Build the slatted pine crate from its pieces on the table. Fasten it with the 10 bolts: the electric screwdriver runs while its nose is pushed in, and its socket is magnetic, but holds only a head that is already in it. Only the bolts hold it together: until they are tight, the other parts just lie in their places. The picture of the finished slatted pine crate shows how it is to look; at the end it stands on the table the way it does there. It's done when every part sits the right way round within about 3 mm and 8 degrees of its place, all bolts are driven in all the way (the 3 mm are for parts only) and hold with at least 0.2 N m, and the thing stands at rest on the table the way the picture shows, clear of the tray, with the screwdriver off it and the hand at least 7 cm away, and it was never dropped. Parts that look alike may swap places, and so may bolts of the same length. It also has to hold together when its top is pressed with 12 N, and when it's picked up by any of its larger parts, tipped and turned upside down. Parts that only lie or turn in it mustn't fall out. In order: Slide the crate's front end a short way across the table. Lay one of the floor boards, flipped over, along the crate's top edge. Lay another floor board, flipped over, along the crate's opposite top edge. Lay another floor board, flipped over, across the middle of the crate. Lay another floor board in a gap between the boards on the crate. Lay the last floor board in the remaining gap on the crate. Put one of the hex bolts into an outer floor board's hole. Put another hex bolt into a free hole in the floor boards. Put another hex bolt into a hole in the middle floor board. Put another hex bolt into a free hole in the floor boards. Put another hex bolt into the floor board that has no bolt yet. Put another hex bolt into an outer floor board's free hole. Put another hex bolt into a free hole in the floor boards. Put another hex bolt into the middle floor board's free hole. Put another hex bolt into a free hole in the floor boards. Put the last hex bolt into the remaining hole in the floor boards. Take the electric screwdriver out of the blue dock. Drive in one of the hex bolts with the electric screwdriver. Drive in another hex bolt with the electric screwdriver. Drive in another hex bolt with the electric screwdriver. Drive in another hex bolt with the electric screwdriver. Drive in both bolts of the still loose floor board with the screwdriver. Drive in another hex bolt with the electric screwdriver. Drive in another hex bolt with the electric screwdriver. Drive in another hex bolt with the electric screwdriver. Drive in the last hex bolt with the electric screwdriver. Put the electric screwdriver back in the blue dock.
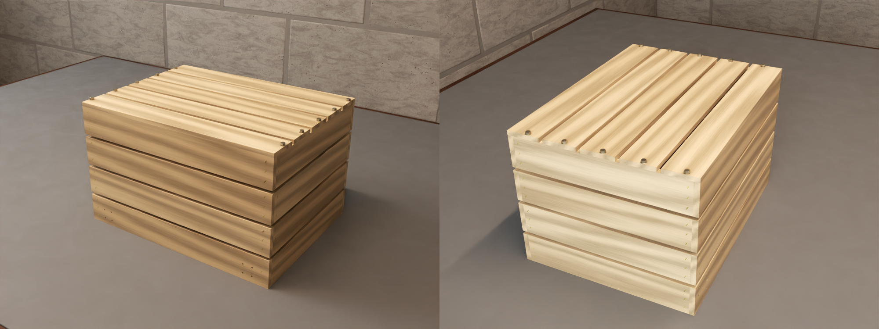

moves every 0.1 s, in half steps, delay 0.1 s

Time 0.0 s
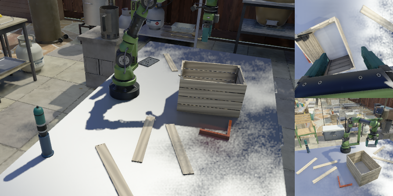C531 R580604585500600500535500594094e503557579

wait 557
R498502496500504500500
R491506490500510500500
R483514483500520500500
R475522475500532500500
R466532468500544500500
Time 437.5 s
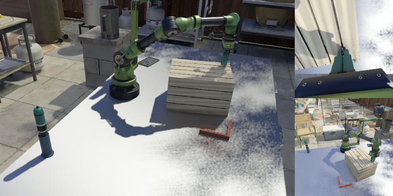C531 R605635571500600500517500599006e529581552

R500508500
R500506500500500500515
R500502500500500500507
hold
hold
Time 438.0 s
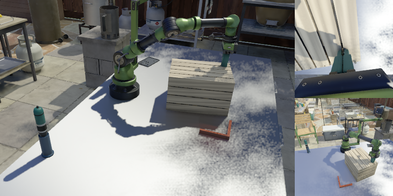C531 R605636571500600500517500599014e530582551

hold
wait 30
R500500500500500500487
hold
hold
hold
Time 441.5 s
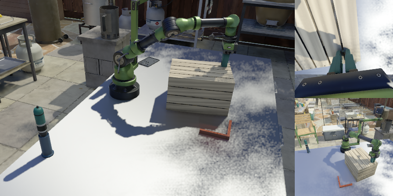C531 R605636571500600500517500599013e530582551

hold
hold
hold
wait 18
R500498500
R500494500
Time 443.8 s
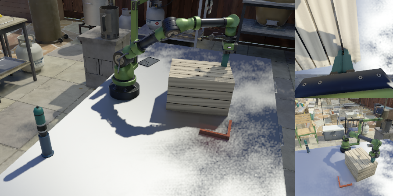C531 R605636571500600500517500599005e530581551

R500492500
R502490500
R502484500
R502480500
R502484500
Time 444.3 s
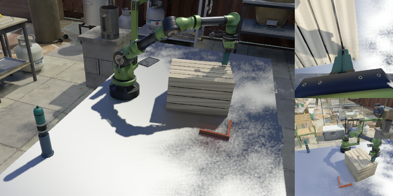C531 R605632571500600500517500599005e530581553

R502490498
R506494494
R513494487
R521496481
R527498478
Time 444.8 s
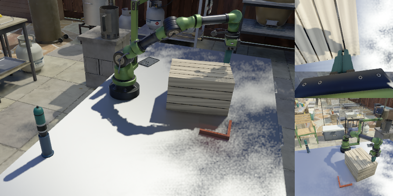C531 R608630568500600500517500599005e532583555

R529498478
R525498481
R517498487
R512498491
R508500496
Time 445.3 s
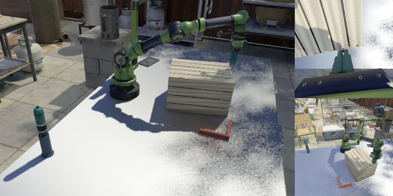C531 R614629564500600500517500599005e538589560

hold
hold
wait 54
R500502500
R500506500
R500510500498500500500
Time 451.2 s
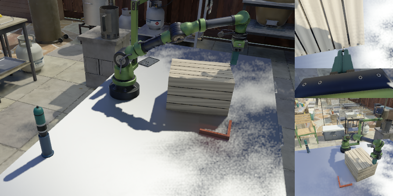C531 R614631564500600500517500599005e538590560

R500510502
R500508502
R502504502
hold
hold
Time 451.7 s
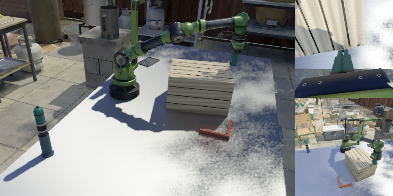C531 R614632564500600499517501599005e538590560

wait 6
R500502500
R498502500
R498502502
R500502502
R500504500
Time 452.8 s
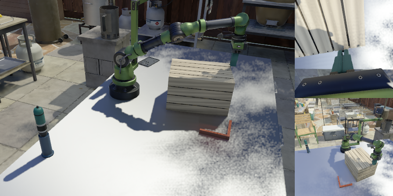C531 R614633564500600499517501599005e538589559

R500506500
R502506500
R502508500
R500508500
hold
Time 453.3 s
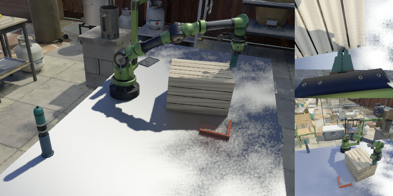C531 R614634564500600499517501599005e538590559

hold
hold
hold
hold
hold
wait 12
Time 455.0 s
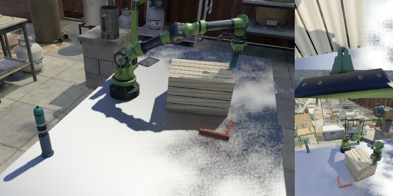C531 R614634564500600499517501599005e538590558

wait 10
R500500500500500500514
R500500500500500500508
hold
hold
hold
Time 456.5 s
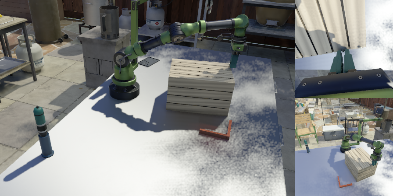C531 R614634564500600499517501599019e538590558

hold
hold
hold
R500498500
R502496500
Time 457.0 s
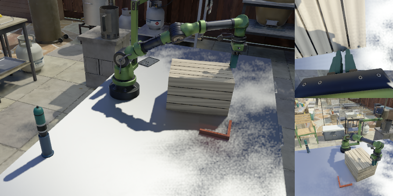C531 R614634564500600499517501599013e538590559

R500492500
R498488500
R500482500
R500478500
R498478504
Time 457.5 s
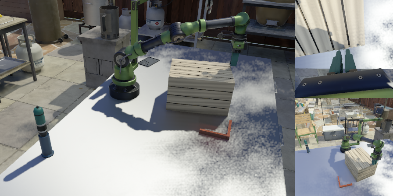C531 R614630564500600499517501599013e538590561

R498482508500498500500
R501488522500494500500
R500490540500490500500
R495492562500484500500
R489494583500480500500
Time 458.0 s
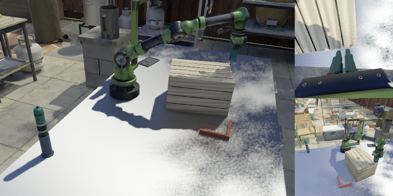C531 R614627573501600499509501600013e539588566

R487500593500476500500e493486520
R485504597500474500500
R483514595500476500500
R479522597500476500500
R475526596500474500500
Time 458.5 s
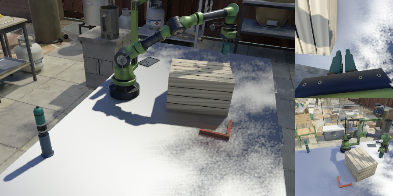C531 R609629599501600499486501599013e537585572

R469528596502474500500e501498516
R467528596502474500500
R467530596500474500500
R465530596500476502500
R459530592502476502500
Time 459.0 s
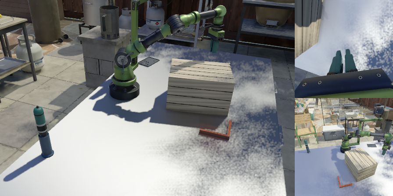C531 R598638627500600499461501592013e537585579

R453530591502474500500e503506522
R449532589500474500500
R447532585500474500500
R442528581502474500500
R438528580502474500500
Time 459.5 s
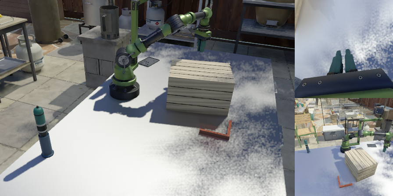C531 R583646650501600500440500580013e537586586

R438534578500474500500e502512532
R436536576500474500500
R436534574500474500500
R430530572500474500500
R426528566500474502500e498514536
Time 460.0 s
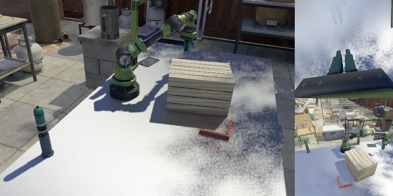C531 R567655668501600499424501564013e537589597

R423530562502472502500
R421534556502472500500
R415536553500474500500
R406538547500474500500e494514534
R404536543500472500500
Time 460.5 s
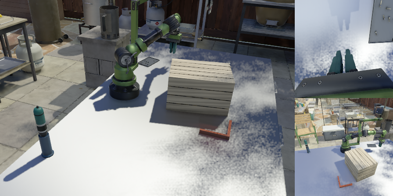C531 R544664683500600500410501543013e535593607

R406532543502472500500
R414532539500476502500
R426534532500478502500e490520537
R441536523500482500500
R459534514502488500500
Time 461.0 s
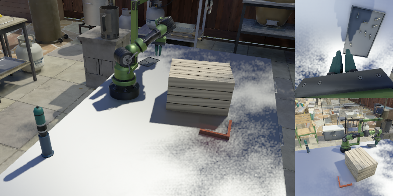C531 R522673692500600500402500522013e531597617

R478528505500494500500
R492522500
R498514500
hold
hold
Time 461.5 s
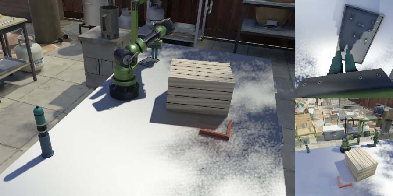C531 R519678692500600500402500519013e531599619

hold
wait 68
R500506500
R500514500
R498520500
R498520500
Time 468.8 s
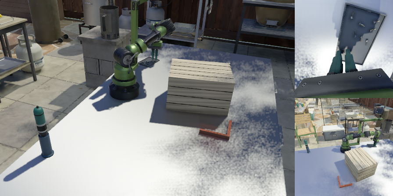C531 R519681692500600500402500519013e531600619

R500516500
R502510500502500500500
hold
hold
R500502500500500500487
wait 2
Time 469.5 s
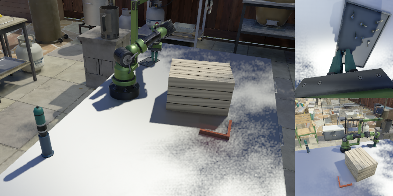C531 R519683693500600501402500519012e532601619

hold
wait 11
R500500500
R500496498
R500490498
R500484500
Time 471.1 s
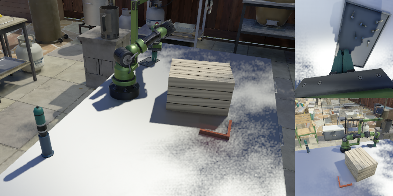C531 R519682692500600501402500519006e532601619

R498476502e500496498
R500472502
R506478498500502500500
R512480495500504500500
R525476489500508500500
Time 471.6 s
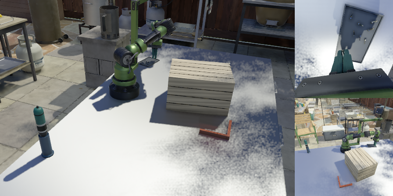C531 R520676692500600501402500521006e532598617

R541470480500512500500
R561466473498518502500
R576462468498522500500
R586464459500526500500e516484455
R585466451500526500500
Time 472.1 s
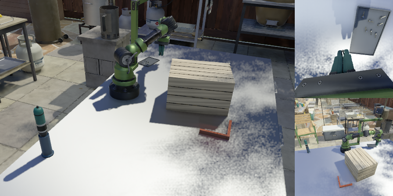C531 R535667686500600500406500535006e534593608

R581466445500526500500
R579466442500526500500e509484449
R579468438500526500500
R580468433498526498500
R578464432498526498500
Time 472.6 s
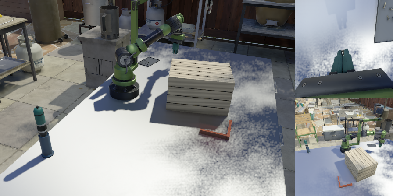C531 R557658671500600501418500557006e537588595

R574462432500526500500e502488458
R570464428500526500500
R566468424500526500500
R560466421500526500500
R553464417500524500500e496488456
